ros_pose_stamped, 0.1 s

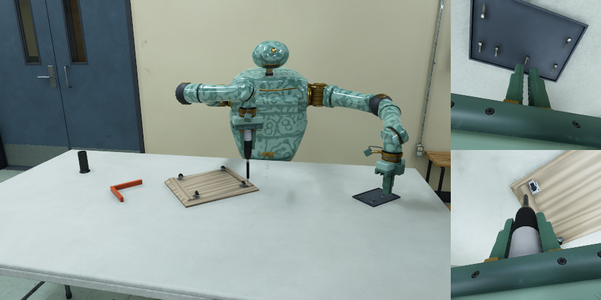R 537 -93 180, 0 1 -100, 27 -96 -1, 31. L 618 419 37, 1 0 -100, -62 79 -1, 9. Base. Camera 1825 -62 578, -95 -9 -30, -9 100 -2
right_pose: {position: {x: 0.5366, y: -0.0930, z: 0.1805}, orientation: {x: -0.991, y: -0.136, z: -0.001, w: 0.003}}
right_gripper: {position: 0.0310}
left_pose: {position: {x: 0.6182, y: 0.4188, z: 0.0373}, orientation: {x: -0.326, y: 0.945, z: -0.002, w: 0.005}}
left_gripper: {position: 0.0086}
base: {forward: 0.0000, left: 0.0000, turn_left: 0.000}

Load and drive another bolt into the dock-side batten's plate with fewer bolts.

right_pose: {position: {x: 0.5355, y: -0.0938, z: 0.1758}, orientation: {x: -0.991, y: -0.136, z: -0.001, w: 0.003}}
right_gripper: {position: 0.0000}
left_pose: {position: {x: 0.6181, y: 0.4187, z: 0.0373}, orientation: {x: -0.326, y: 0.945, z: -0.002, w: 0.005}}
left_gripper: {position: 0.0096}
